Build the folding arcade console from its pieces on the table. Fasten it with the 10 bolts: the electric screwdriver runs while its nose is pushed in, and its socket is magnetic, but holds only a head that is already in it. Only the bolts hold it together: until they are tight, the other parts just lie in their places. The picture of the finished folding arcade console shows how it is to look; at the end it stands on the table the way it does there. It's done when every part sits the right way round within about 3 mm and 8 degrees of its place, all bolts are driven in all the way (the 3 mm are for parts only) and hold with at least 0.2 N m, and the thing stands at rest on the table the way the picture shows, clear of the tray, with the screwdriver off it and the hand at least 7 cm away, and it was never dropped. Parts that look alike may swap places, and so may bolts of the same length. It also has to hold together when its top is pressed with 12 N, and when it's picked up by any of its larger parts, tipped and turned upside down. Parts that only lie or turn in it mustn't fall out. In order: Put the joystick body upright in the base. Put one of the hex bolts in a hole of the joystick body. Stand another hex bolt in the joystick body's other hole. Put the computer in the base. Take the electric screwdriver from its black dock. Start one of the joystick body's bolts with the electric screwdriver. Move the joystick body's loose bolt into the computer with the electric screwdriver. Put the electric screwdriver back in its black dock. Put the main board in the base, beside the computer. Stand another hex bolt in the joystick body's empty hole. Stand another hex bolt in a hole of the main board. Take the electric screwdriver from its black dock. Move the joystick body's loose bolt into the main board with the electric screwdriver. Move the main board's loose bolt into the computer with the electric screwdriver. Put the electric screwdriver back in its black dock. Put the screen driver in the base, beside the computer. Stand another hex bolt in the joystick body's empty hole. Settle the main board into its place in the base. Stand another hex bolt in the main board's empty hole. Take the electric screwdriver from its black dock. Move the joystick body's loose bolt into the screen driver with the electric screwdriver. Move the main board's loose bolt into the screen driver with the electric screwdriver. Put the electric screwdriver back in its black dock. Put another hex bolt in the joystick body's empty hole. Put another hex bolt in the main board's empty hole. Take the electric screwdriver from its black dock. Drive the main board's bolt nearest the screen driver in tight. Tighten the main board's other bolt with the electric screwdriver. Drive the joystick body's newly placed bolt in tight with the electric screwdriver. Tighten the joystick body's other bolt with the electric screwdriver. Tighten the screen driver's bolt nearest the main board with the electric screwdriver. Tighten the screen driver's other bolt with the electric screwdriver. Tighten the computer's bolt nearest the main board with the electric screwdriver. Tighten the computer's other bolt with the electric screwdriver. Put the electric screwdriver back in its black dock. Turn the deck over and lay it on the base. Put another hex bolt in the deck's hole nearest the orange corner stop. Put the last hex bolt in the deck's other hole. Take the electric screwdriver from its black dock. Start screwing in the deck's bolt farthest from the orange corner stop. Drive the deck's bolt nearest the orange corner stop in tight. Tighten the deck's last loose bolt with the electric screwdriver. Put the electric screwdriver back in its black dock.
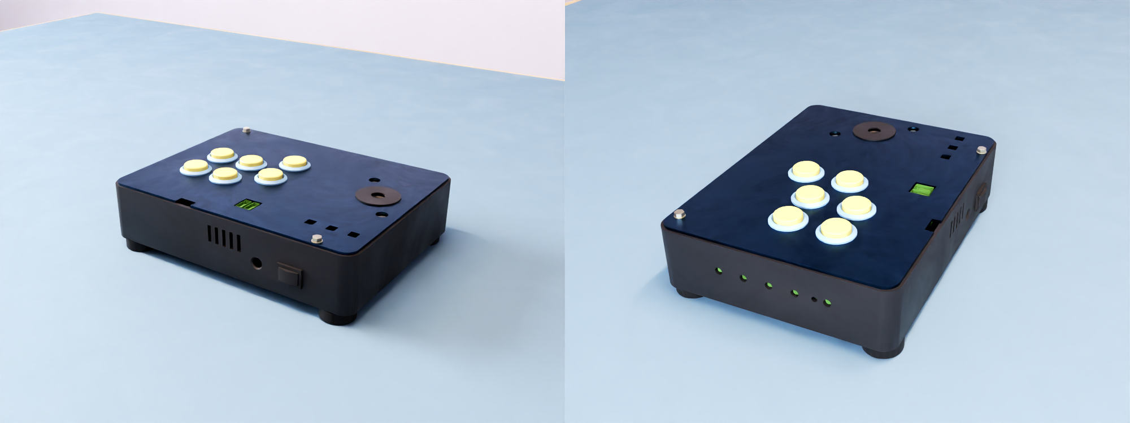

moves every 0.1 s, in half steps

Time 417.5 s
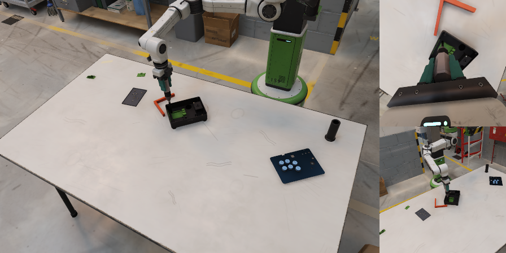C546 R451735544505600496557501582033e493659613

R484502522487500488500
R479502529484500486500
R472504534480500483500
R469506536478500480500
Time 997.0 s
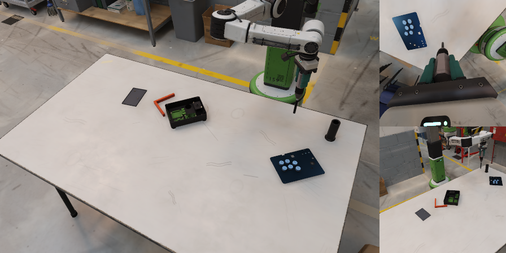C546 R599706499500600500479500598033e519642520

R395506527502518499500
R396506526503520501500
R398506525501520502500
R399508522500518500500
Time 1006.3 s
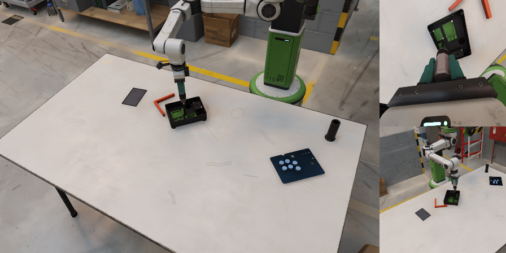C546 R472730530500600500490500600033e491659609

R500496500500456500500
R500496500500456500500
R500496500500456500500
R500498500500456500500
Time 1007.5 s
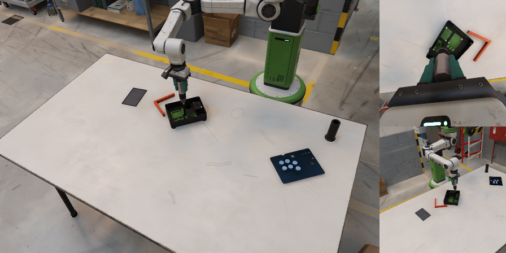C546 R472729530500600499411500546033e491659610

R500496500500478500500
hold
hold
hold
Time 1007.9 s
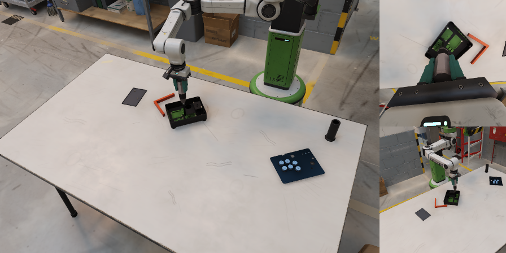C546 R472729530500600500409500541033e491659610

hold
hold
hold
hold
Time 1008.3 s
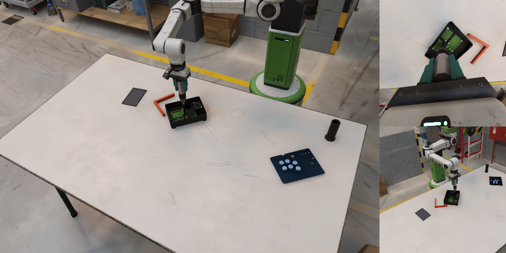C546 R472729530500600500409500541033e491659610

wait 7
R501496502
R501494502
hold
R500498500
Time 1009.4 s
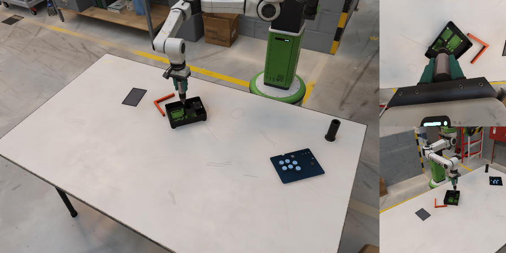C546 R472729530500600500409500541033e491659610

hold
R500500500
hold
R501500502
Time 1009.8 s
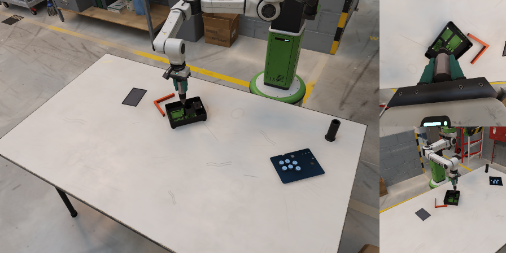C546 R472730530500600500409500541033e491659610

hold
hold
hold
hold
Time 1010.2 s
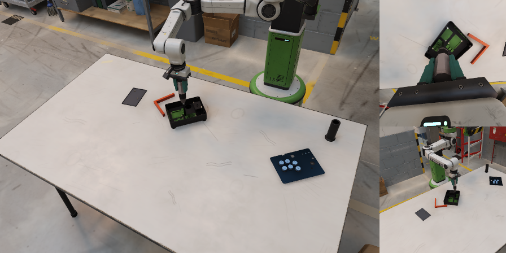C546 R472730530500600499409500541033e491659610

hold
hold
hold
R500498500
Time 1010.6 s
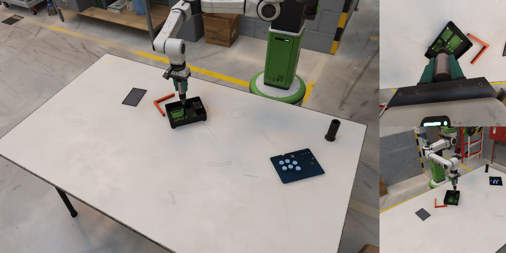C546 R472730530500600499409500541033e491659610

R502502499
R502506499
R500510500
R500512500
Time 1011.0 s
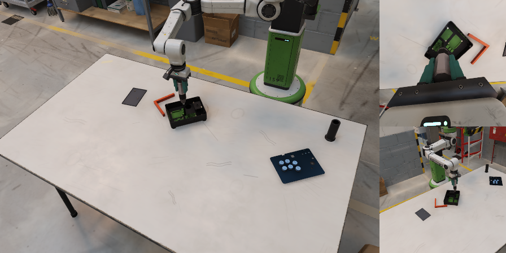C546 R472731530500600500409500541033e491659610

hold
R501508502
R501510502
R501512502
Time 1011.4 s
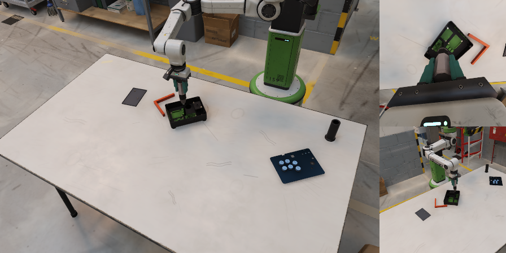C546 R472731530500600500409500541033e491659610

R501514502
R501516502
R501520502
R501522502
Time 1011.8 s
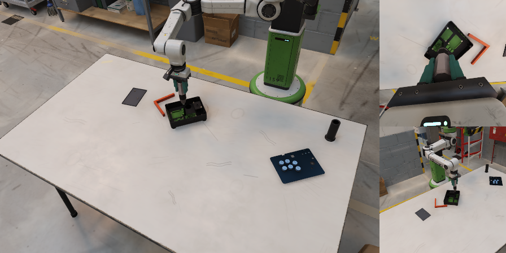C546 R472731530500600500409500541033e491660610

R500524500
hold
hold
hold
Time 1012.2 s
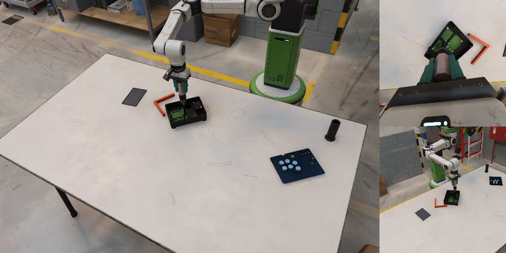C546 R472731530500600500409500541033e491660609

hold
hold
hold
hold
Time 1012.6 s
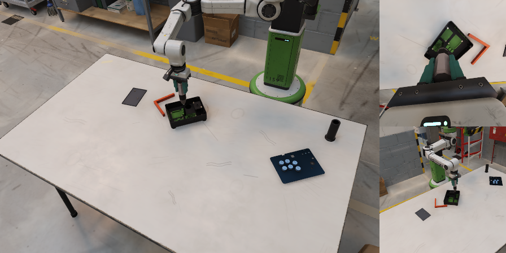C546 R472731530500600500409500541033e491660609

hold
R501522502
hold
hold
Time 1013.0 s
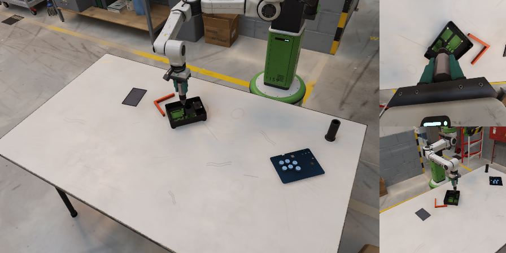C546 R472731530500600500409500541033e491660609

hold
hold
hold
hold
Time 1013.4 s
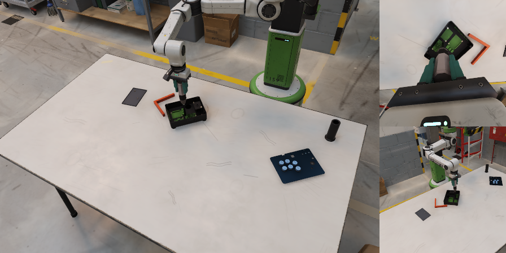C546 R472732530500600500409500541033e491660609

hold
hold
hold
hold
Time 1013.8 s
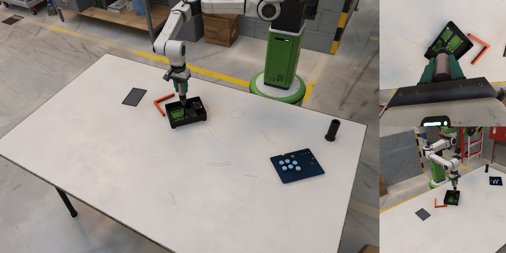C546 R472732530500600500409500541033e491660609

hold
hold
hold
hold
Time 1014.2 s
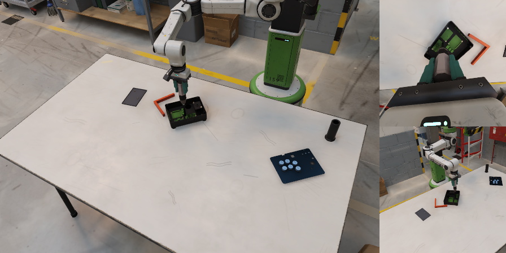C546 R472732530500600500408500540033e491660609

hold
hold
hold
hold
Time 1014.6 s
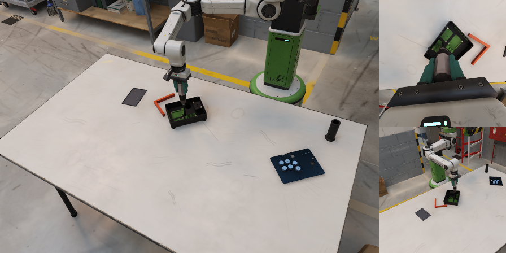C546 R472732530500600500409500541033e491660609

hold
hold
hold
hold
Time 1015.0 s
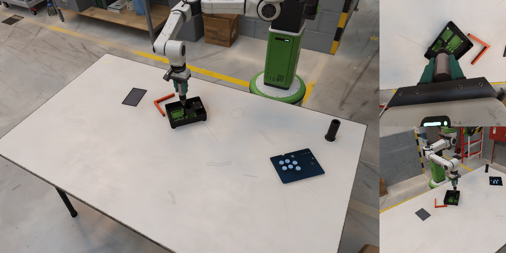C546 R472732530500600500409500541033e491660609

hold
hold
hold
hold
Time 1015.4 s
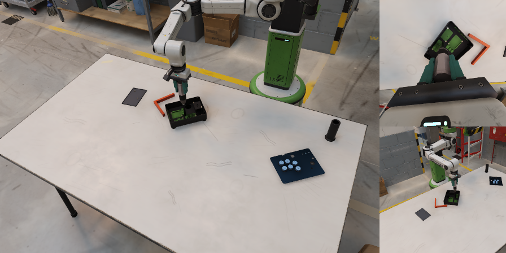C546 R472732530500600500409500541033e491660609

hold
hold
hold
hold
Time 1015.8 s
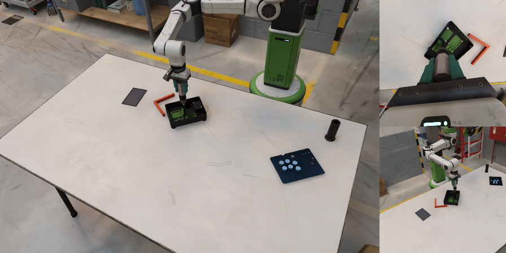C546 R472732530500600500409500541033e491660609

hold
hold
hold
hold
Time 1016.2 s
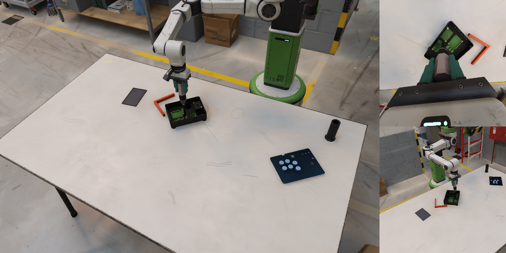C546 R472732530500600500409500541033e491660609

hold
hold
hold
hold
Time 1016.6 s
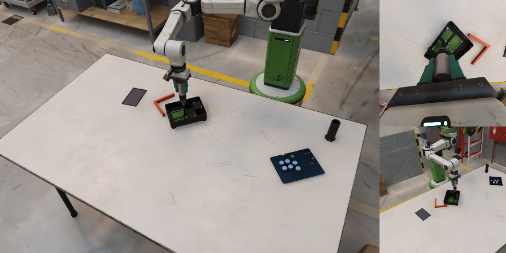C546 R472732530500600500409500541033e491660609

hold
hold
hold
hold
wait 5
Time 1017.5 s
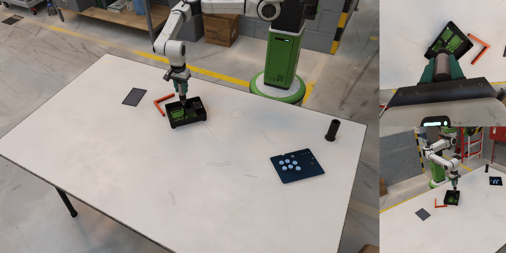C546 R472732530500600500409500541033e491660609

hold
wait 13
R501516502
R501508502
R501502502
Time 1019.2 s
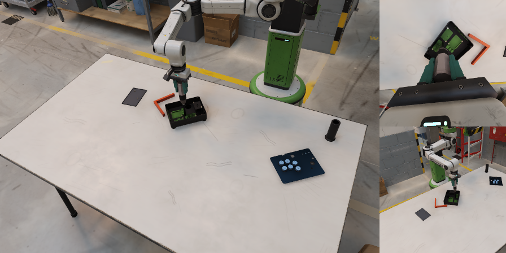C546 R472732530500600500409500541033e491660610

R501498502
R499498503499500498500
R492500506497500495500
R483502511495500489500
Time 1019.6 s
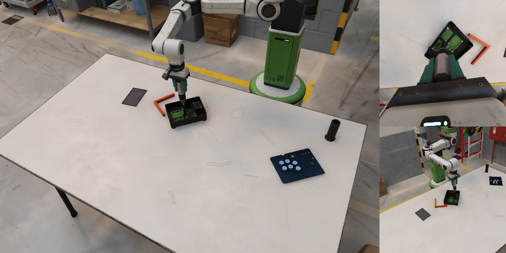C546 R470731531502600498409503541033e491660611

R475504517491500482500
R466506522487500480500
R462508526486500476500
R459510525485500474500
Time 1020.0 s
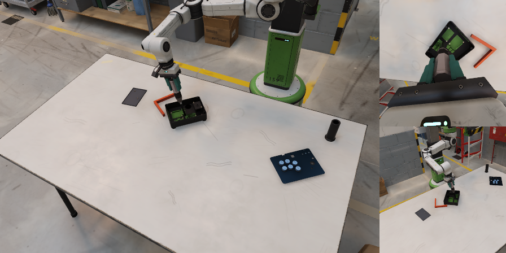C546 R463732535520597488411523539033e492667614

R461514524486500473500
R465514520488500477500
R472512516491500482500
R483508511495500489500
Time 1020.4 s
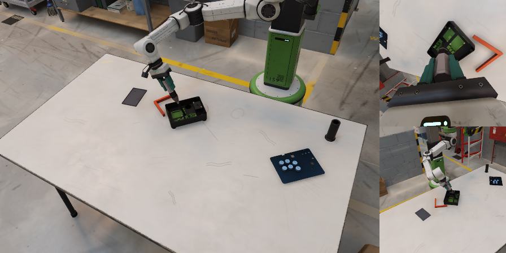C546 R456734539536591479417542536033e492674612

hold
R498498501
R498494501
R496490502
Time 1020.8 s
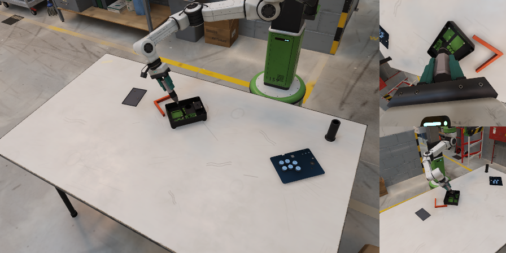C546 R456734540536591479417542536033e492675611

R495486503500500500500
R498480501502502499500
R502472499504508498500
R511466495506516499500
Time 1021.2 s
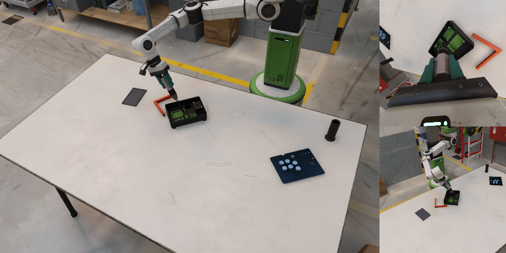C546 R456730540536591479419541541033e492672611

R519470493513526500500
R523474493516534501500
R525478492518538500500
R523482493516538501500
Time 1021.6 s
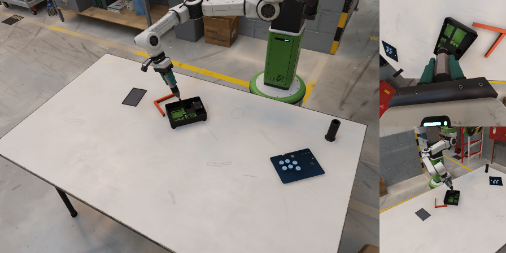C546 R460725538530594482432534564033e492667614

R522484491516538501500
R525486492516542501500
R529488487519546502500
R534488487520552503500
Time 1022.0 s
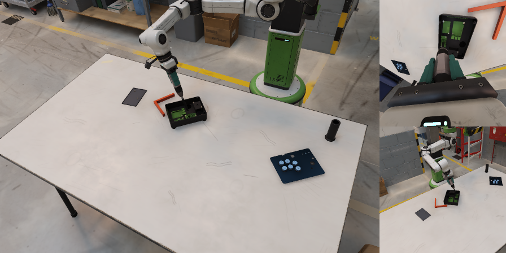C546 R466723535523596486456523587033e493662616

R536486486520558503500
R538486490521560505500
R539486489519562506500
R538486487517562507500
